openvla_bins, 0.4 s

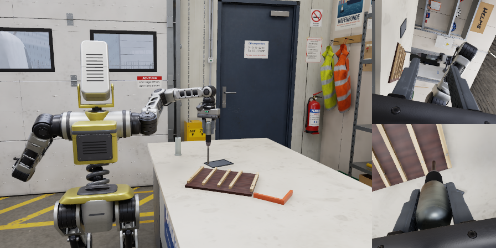R 118 38 1568, 0 98 18, -91 -7 41, 35. L -538 34 1691, 98 -3 19, 0 -98 -17, 40. Base. Camera 1301, 0 -98 -17

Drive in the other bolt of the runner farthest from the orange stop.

102 125 141 127 132 129 58 128 128 128 128 128 128 93 128 128 128
